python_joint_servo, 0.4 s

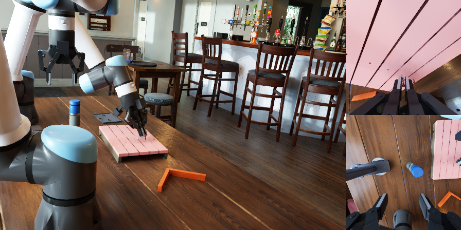R joints 58 -21 116 96 90 -22, 126 -60 1044, 0 0 -100, 98 -17 0, 64. L joints 34 19 125 171 81 -25, 433 -34 836, 28 -37 -89, 86 50 7, 6. Camera -118 -1096 1239, 52 81 -27, 85 -52 10
right.servo_j([1.019, -0.366, 2.033, 1.675, 1.574, -0.376])
right.gripper.move(0.064)
left.servo_j([0.591, 0.338, 2.188, 2.987, 1.422, -0.438])
left.gripper.move(0.006)

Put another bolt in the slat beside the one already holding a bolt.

left.servo_j([0.591, 0.339, 2.193, 2.994, 1.422, -0.438])
